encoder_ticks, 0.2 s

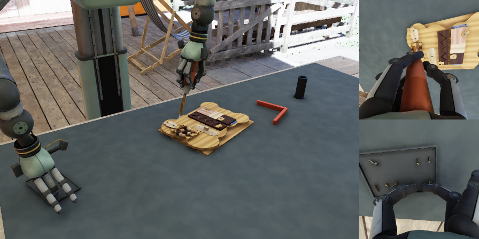R joints 57 48 -83 59 -59 -2 81, 554 -409 14, 5 13 -99, 96 27 8, 7, tips 0 -13 129, 23 102 129, 0 12 131, -23 102 129. L joints 91 40 -110 113 -61 -4 72, 462 119 195, 1 -21 -98, -1 98 -21, 27, tips 0 15 144, 23 0 146, 0 -29 147, -23 -1 146. Torso joints 836. Base. Camera 1332 -454 644, -74 45 -50, 52 85 0
2698,2595,1098,2718,1376,2029,2969,7,0,-13,129,23,102,129,0,12,131,-23,102,129,3089,2499,802,3338,1357,2008,2868,27,0,15,144,23,0,146,0,-29,147,-23,-1,146,836,0,0,2048

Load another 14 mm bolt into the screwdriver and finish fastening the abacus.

2698,2597,1099,2722,1376,2028,2971,7,0,-13,129,23,102,130,0,11,130,-23,102,130,3059,2499,791,3319,1377,1986,2843,12,0,-2,136,23,0,146,0,-2,137,-23,-1,145,836,0,0,2048
